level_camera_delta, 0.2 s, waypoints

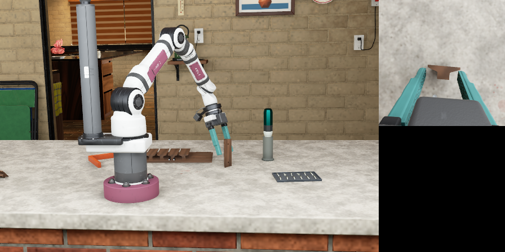R 120 427 1802, 25 93 -26, -72 0 -70, 52. Camera 487, 0 18 98, 100 2 0

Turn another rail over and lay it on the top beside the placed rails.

R503498497514500514500
